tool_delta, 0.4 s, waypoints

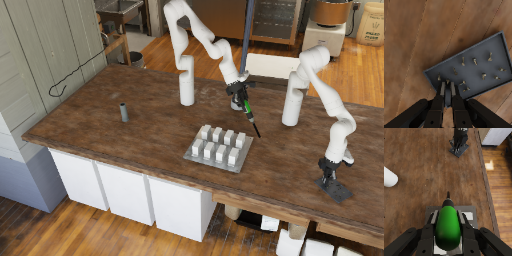R 237 908 1299, 42 87 -26, -40 -8 -91, 34. L 608 1162 1049, 0 100 0, 2 0 -100, 8. Camera 1190, -2 62 78, 100 3 0

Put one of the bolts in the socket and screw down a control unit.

R500500499500500500490 L500500500500500500492
